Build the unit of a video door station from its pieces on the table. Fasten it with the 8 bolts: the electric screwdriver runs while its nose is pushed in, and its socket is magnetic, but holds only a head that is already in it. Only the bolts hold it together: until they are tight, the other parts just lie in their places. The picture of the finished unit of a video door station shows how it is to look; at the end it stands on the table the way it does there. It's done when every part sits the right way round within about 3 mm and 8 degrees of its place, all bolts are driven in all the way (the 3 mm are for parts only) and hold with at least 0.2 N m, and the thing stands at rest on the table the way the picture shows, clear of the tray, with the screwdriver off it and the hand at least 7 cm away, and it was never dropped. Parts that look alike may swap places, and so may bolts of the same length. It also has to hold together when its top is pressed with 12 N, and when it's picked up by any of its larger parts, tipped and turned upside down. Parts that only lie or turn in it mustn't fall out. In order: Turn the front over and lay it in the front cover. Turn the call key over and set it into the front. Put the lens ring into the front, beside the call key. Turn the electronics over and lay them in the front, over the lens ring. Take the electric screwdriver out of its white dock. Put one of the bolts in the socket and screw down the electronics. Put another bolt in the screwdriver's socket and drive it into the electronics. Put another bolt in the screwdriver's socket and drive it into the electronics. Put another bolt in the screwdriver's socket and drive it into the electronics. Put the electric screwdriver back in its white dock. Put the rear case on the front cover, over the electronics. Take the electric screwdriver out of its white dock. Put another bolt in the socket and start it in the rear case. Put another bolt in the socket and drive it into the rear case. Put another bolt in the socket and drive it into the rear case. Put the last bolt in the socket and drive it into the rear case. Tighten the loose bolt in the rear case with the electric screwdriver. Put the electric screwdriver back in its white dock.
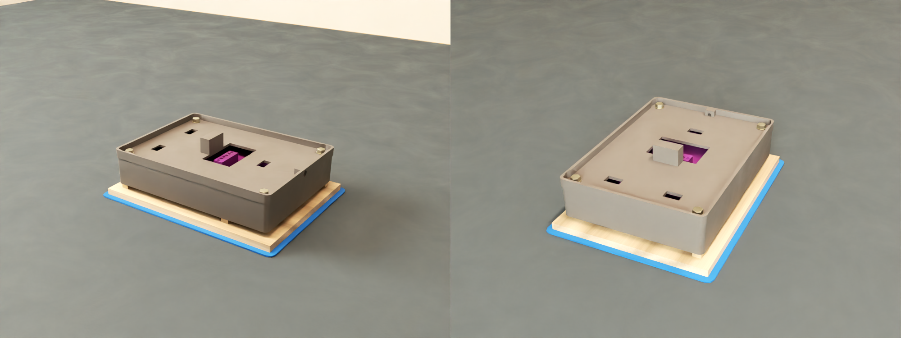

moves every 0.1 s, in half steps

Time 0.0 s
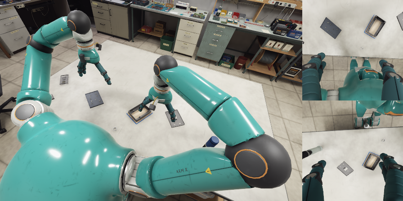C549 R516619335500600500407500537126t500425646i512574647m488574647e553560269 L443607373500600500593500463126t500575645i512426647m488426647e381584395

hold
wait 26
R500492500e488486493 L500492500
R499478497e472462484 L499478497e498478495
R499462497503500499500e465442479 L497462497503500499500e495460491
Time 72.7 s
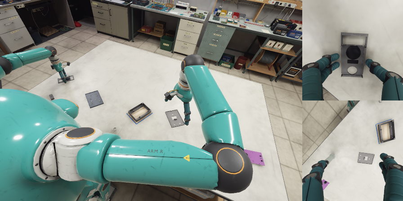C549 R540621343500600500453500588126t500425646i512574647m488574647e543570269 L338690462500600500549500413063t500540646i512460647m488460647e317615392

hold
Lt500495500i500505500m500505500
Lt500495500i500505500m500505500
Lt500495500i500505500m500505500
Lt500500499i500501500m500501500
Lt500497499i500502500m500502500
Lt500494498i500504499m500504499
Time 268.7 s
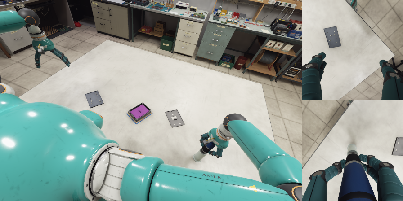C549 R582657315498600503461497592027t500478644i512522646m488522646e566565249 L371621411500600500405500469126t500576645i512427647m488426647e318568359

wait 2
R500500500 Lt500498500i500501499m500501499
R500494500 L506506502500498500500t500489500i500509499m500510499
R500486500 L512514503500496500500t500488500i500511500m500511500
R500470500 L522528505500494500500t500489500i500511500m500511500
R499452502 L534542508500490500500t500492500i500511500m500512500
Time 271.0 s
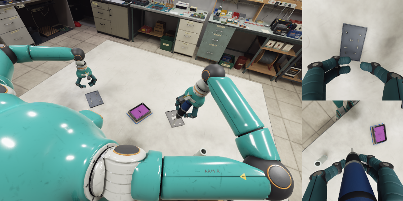C549 R546625346482598509450483585027t500478644i512522646m488522646e573584270 L406666419499600500421500439017t500523630i512489631m488489631e340595385

R421488569507492509500 Lt500497499i500502499m500502499
R420484566507492509500 Lt500497498i500503498m500503498
R421488564504492510500 Lt500497497i500505497m500505497
R422488567506492511500
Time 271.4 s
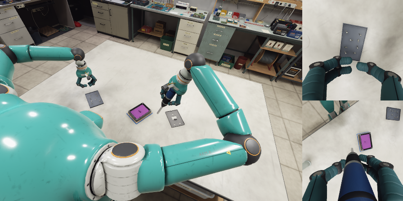C549 R528622361475596512446476581027t500478644i512522646m488522646e572592290 L406666419499600500421500439006t500516628i512492629m488492629e340595385

R422486567507492509500 Lt500496499
R422486567507492509500
R422488567509492510500 Lt500499502i500496502m500495502
R421488564510492508500t500530485
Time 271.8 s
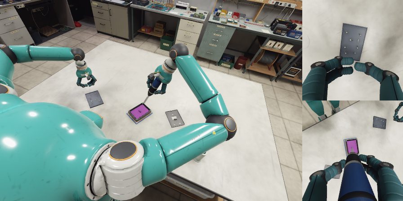C549 R511620376467593514443468576027t500478644i512522646m488522646e565595309 L406666419499600500421500439001t500512627i512494628m488494628e340595385

R421488564508492508500e456500568 Li500496502
R422486563507492509500 L500500500
R428486559508494508500
R433494550506496507500
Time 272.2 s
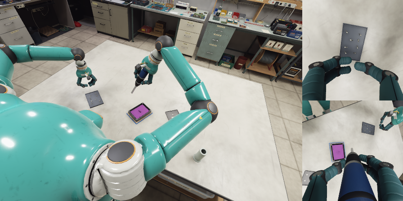C549 R494618390461591517441461571027t500478644i512522646m488522646e554596323 L406666419499600500421499439005t500512629i512490630m488490630e341595385

R445492538505498504500
R455494525
R468494515502500501500
R479496509
